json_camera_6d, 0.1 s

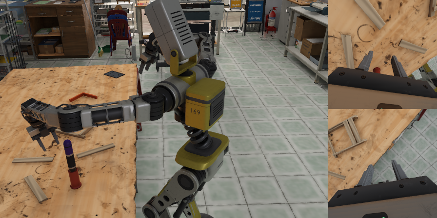R -115 -225 1735, -34 70 63, 54 -41 74, 52. L -509 161 1360, 18 81 56, 79 -46 41, 52. Base. Camera 1664, -2 -88 -47
{"right": {"position": [-0.115, -0.225, 1.735], "rotation": [-0.771, -0.589, 0.240, 0.541, -0.408, 0.735], "gripper": 0.052}, "left": {"position": [-0.509, 0.161, 1.360], "rotation": [-0.585, -0.375, 0.719, 0.791, -0.457, 0.406], "gripper": 0.052}, "base": [0.000, 0.000, 0.000]}

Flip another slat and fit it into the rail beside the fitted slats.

{"right": {"position": [-0.103, -0.228, 1.741], "rotation": [-0.755, -0.605, 0.254, 0.563, -0.398, 0.724], "gripper": 0.052}, "left": {"position": [-0.511, 0.153, 1.374], "rotation": [-0.564, -0.382, 0.732, 0.806, -0.447, 0.387], "gripper": 0.052}, "base": [0.000, 0.000, 0.063]}
